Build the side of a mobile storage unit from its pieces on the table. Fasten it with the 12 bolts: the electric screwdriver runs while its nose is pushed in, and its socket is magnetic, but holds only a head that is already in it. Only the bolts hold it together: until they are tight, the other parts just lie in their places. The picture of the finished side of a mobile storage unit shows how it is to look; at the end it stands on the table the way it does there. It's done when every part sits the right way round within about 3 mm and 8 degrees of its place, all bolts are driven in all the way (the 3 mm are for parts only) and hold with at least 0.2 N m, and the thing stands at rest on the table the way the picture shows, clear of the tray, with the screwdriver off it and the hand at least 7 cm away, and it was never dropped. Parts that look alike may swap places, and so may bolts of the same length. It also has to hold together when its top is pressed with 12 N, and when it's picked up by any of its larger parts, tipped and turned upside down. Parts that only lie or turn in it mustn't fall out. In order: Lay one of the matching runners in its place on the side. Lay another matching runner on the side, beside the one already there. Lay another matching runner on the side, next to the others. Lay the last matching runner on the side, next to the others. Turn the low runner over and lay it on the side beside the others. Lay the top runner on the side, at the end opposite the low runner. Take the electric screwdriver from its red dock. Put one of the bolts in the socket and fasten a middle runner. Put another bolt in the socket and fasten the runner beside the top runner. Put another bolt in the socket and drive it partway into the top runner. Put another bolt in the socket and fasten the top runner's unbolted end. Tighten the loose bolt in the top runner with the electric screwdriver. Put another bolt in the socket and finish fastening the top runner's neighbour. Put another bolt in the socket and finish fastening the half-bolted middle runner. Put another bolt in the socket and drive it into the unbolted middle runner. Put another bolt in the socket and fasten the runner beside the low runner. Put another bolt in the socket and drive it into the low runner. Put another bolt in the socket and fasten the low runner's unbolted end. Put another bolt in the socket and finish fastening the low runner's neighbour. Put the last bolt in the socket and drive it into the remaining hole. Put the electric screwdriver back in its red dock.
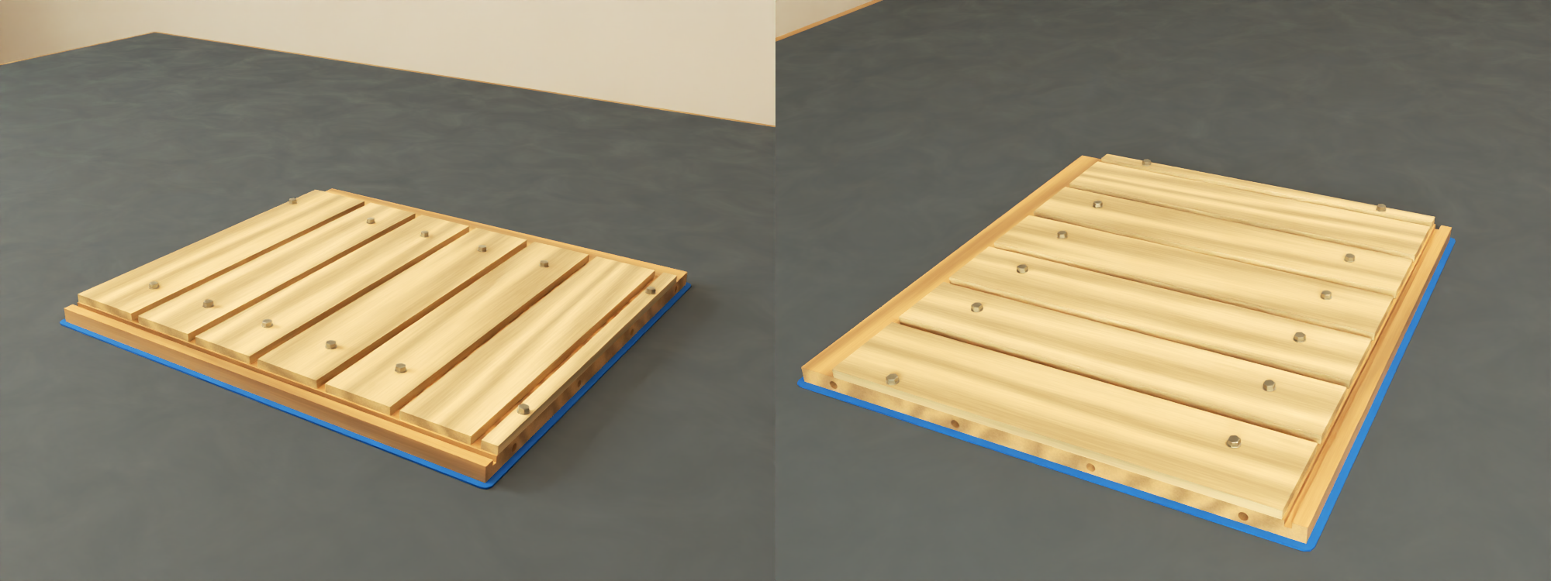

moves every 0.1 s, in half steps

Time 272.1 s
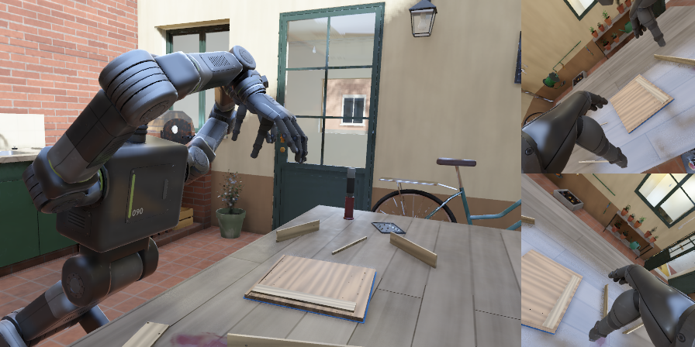C508 R511521468500600500588500453096t515488623i521606624m504606625r487607622l472604602e451490412 L496515538500600500411500546096t515512623i521394624m504394625r487393622l472396602e467501620

R499498498 L499498498
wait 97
Li501500500r500508501l500501501
Li502500500m501500500r500538496l502520507
Lm502500500r502563471l505552498
Lr502553450l507562471
Li501500500r502526452l505541452
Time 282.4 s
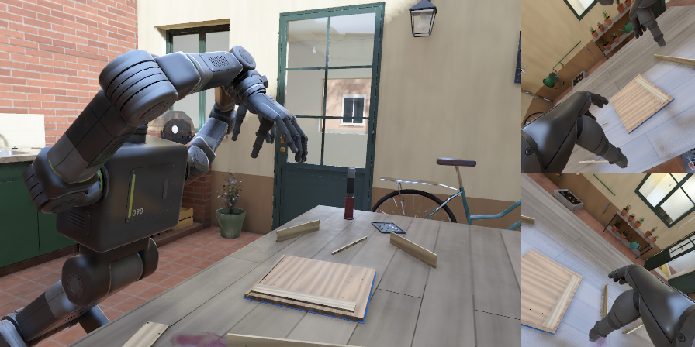C508 R511521468500600500588500453096t515488623i521606624m504606625r487607622l472604602e451490412 L496515538500600500411500546096t515512623i523395624m505394625r488448606l475435607e467501620

Lr501504473l502513464
Ll500500483
hold
Lr500500499l500499497
Ll501500498
Ll501499499
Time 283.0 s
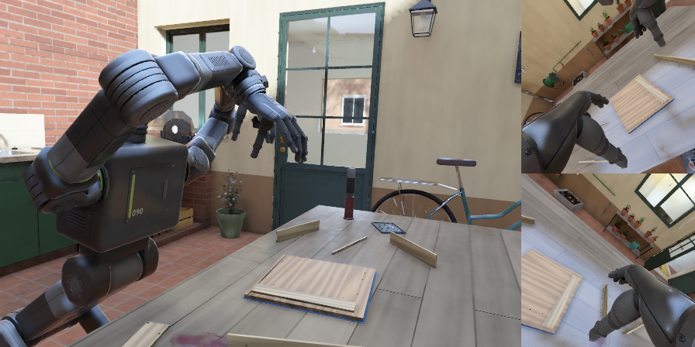C508 R511521468500600500588500453096t515488623i521606624m504606625r487607622l472604602e451490412 L496515538500600500411500546096t515512623i524395624m506394625r490460567l478461560e467501620

R488500484500498500500e484492486 Lt500495501i500508501m500505500
R466500452500494500500e453488454 Lt500490501i500514501m500511500
R447500423502490499500 L496498497t500489501i500514500m500512500
R439500407502486499500 Lt500487500i500511500m500512500
R441498406500486500500 Lt500488500i500512500m500512500
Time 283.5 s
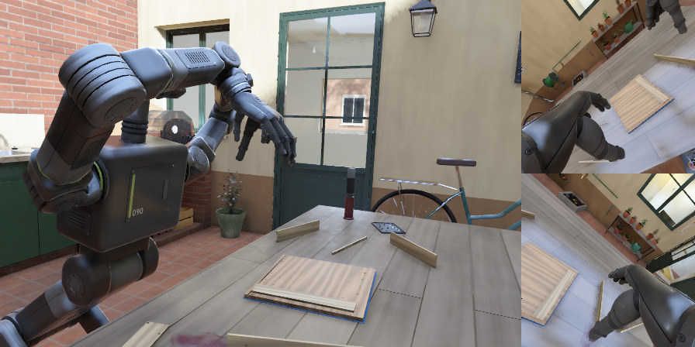C508 R502521455501600501591499460096t515488623i521606624m504606625r487607622l472604602e439491398 L495515538500600500411500546076t515500624i524411625m506407625r490460566l479461560e467501620

R438500410498486501500 Lt500488500i500513500m500512500
R441500415498486501500e419534430 Lt500487500i500512500m500512500
R443496414500486500500 Lt500488500i500510500m500512500
R442494413501486502500 Lt500490500i500505500m500511500
R438496408501486502500 Lt500497500i500504500m500505500
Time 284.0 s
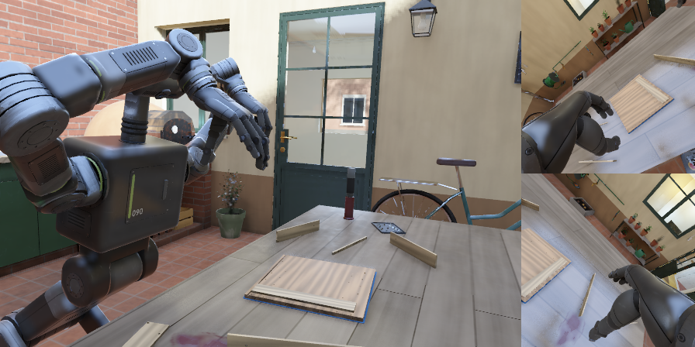C508 R489521435501600500596499470096t515488623i521606624m504606625r487607622l472604602e418501380 L496515538500600499411500546042t515482624i524427625m506424625r490460566l479461560e467502620

R435500407500486500500 Lt500498500m501504500
R436500409500486500500e403548465 Lt500501500i500501500m500501500
R438502410499488503500 Lt500494499i500503499m500504499r500500499l500500499
R438502410498488501500 Lt501485497i499507499m500507498r500500497l500500497
R451506426500488500500 Lt501481496i499509498m500509497
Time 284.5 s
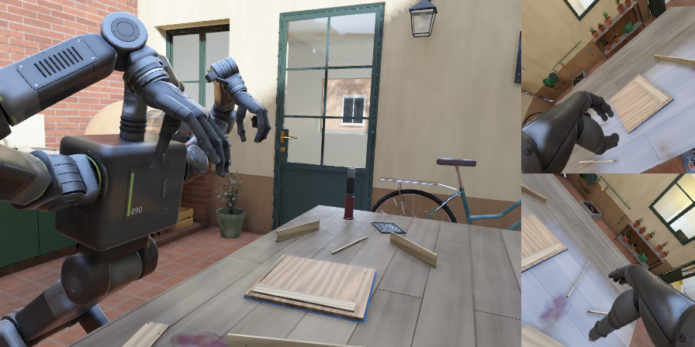C508 R470521408501600500599499483096t515488623i521606624m504606625r487607622l472604602e393515371 L495515538500600500411500546027t515474623i523433625m506432624r490460565l479461559e467501620

R475502461 Lt500503501i500497501m500497501r500500501l500500501
R496500491 Lm500494502l500500502
R503498501
hold
hold
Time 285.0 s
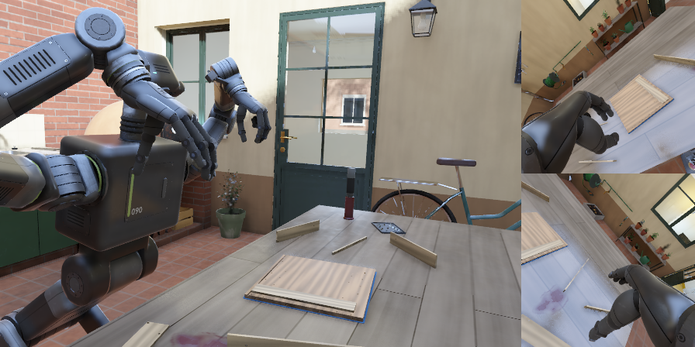C508 R467521403501600500599499486096t515488623i521606624m504606625r487607622l472604602e388518371 L495515538500600500411500546032t515477624i523430626m506430625r490460566l479461559e467501620

hold
hold
hold
L500502496495498504500
L498504492489496510500
L497506488484494517500e505516502
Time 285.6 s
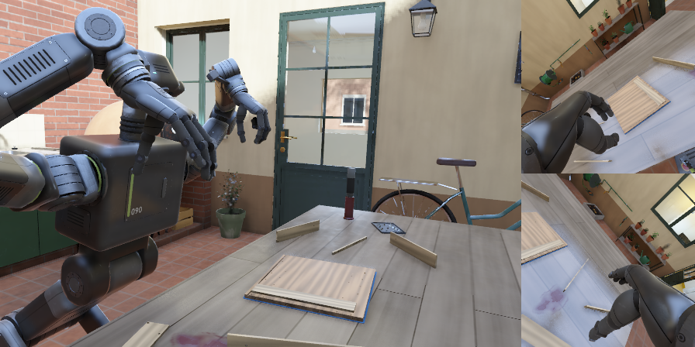C508 R467521403501600500599499486096t515488623i521606624m504606625r487607622l472604602e388518371 L495515537496600495411498545032t515477624i523430626m506430625r490460566l479461559e468502620

Re501498502 L496506482477494522500
L495504476472490529500e507522505
L493502472466488536500e508522507
L490502469462484545500e513528509
L490496465457482554500e518534509
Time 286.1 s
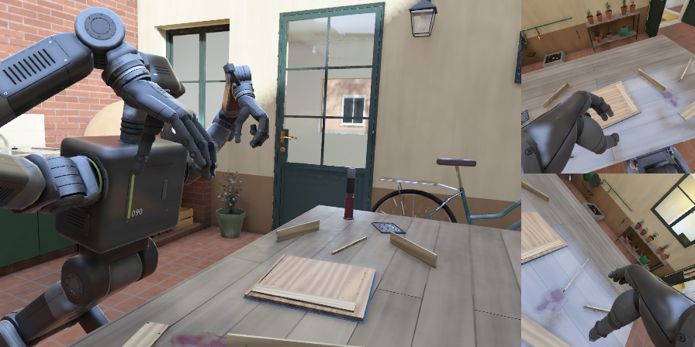C508 R467521403501600500599499486096t515488623i521606624m504606625r487607622l472604602e388518371 L492516530470590469409484539032t515477624i523430626m506430625r490460566l479461559e470508622

L492490461455480562500e521538507
L496482460454478569500e525540506
L500474460453476578500e527544505
L505466460454476589500
L515460462459476598500e532550498
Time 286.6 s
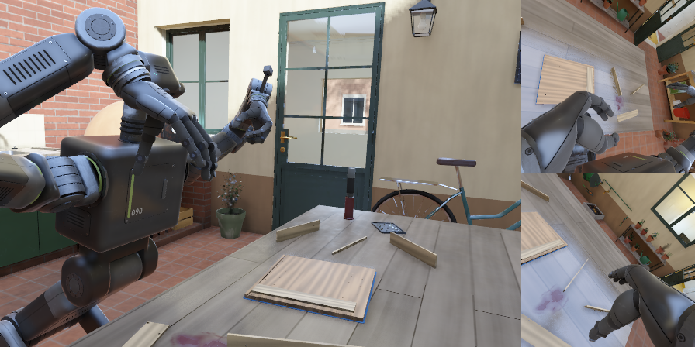C508 R467522403501600500599499486096t515488623i521606624m504606625r487607622l472604602e388518371 L490508517436527428432437537032t515477624i523430626m506430625r490460566l479461559e477519623

L527456465461476608500
L542456468465478615500
L556456468469482624500e541548489
L569468469476488629500
L582482467481494636500
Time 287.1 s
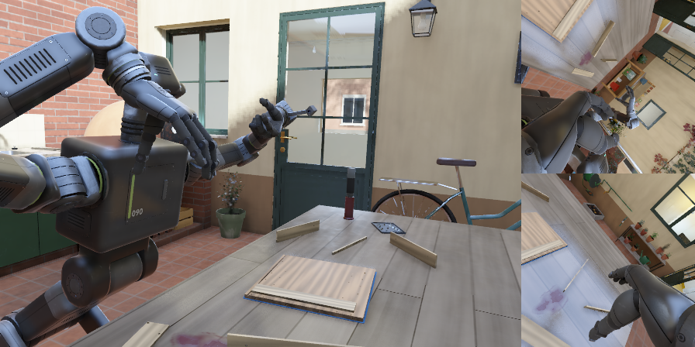C508 R467521403501600500599499486096t515488623i521606624m504606625r487607622l472604602e388518371 L505495508468445423514416553032t515477624i523430626m506430625r490460566l479461559e487532621

L594502461488498644500e548548475
L599522452496504647500e546542471
L596544442501510648500e546536467
L594566432504514649500e550538460
L596580418503514652500e557540448
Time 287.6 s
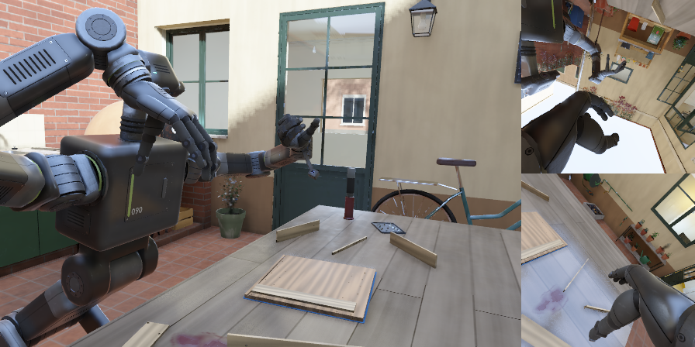C508 R467522403501600500599499486096t515488623i521606624m504606625r487607622l472604602e388517371 L533505493543454422587497550032t515477624i523430626m506430625r490460566l479461559e500543612

L597590397503510648500e569542431
L586594380506506631500e573540413
L564596371512504612500
L536602367519504600500e562524399
L509610367528506589500
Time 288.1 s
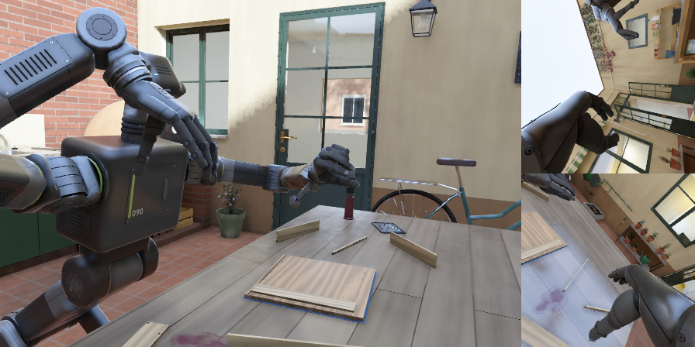C508 R467522403501600500599499486096t515488623i521606624m504606625r487607622l472604602e388518371 L551534460554522419547572551032t515477624i523430626m506430625r490460566l479461559e518552589

L485614369537506580500
L470612379545506569500e542490390
L461606397551506555500e533476395
L454596415554508543500
L453584436554508534500
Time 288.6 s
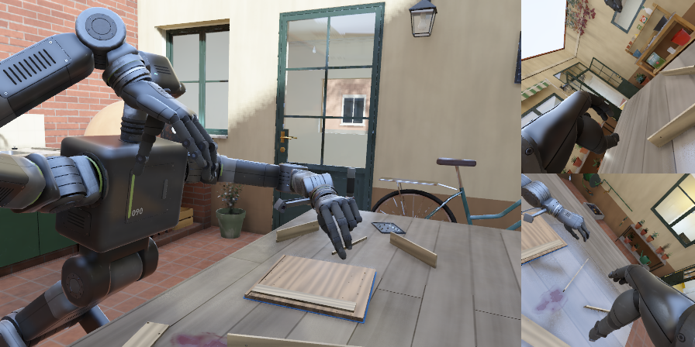C508 R467522403501600500599499486096t515488623i521606624m504606625r487607622l472604602e388518371 L541565433523576439513559579032t515477624i523430626m506430625r490460566l479461559e528548561

L453574454553506527500e514452413
L454560469551506522500e506448421
L457548481546506518500e501448428
L460538491542506513500e495452436
L466532499538504510500e493458445
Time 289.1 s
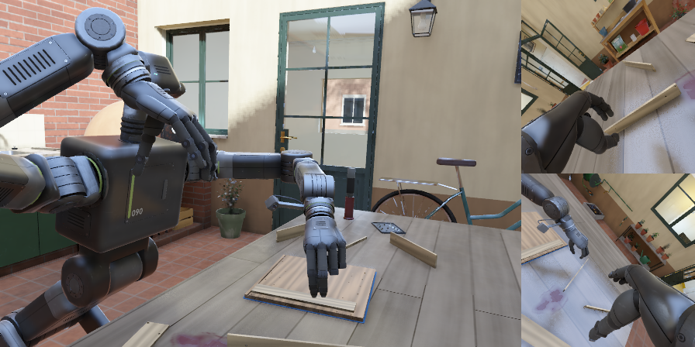C508 R467522403501600500599499486096t515488623i521606624m504606625r487607622l472604602e388518371 L530580427506596473511526596032t515477624i523430626m506430625r490460566l479461559e529535541

L472522502533504508500e492462451
L477516507528504507500
L481508507522502505500e491472467
L486506507517502503500
L491500504512500501500
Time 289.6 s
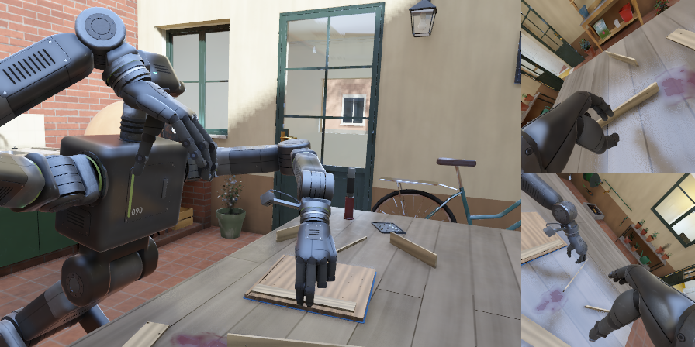C508 R467522403501600500599499486096t515488623i521606624m504606625r487607622l472604602e388517371 L525584429500600497512503599032t515477624i523430626m506430625r490460566l479461559e527527532

L494502505507500501500
hold
hold
hold
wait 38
L496506487e497500479
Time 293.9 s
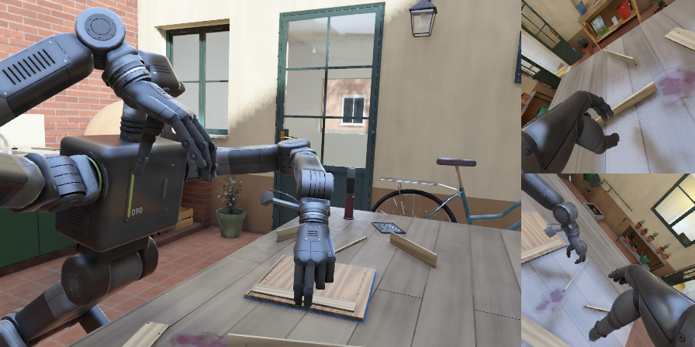C508 R467522403501600500599499486096t515488623i521606624m504606625r487607622l472604602e388517371 L524585429500600500512500599032t515477624i523430626m506430625r490460566l479461559e527527531

L490520461500502500500
L483530442
L478528437t500498500i500501500m500501500
L480532450499502498500
L488538466t500489498i500506499m500505499r500500499l500500499e484522459
